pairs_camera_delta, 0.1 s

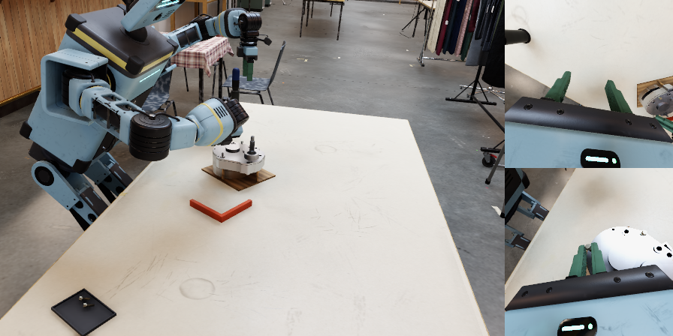R -123 -88 1475, -33 33 89, 91 -14 39, 11. L -20 -375 1787, -5 90 44, 24 44 -87, 64. Base. Camera 1446, 5 -90 -44

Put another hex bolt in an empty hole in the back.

R: position x=+0 y=+1 z=+2 grip=-11 | L: position x=+0 y=+0 z=+0
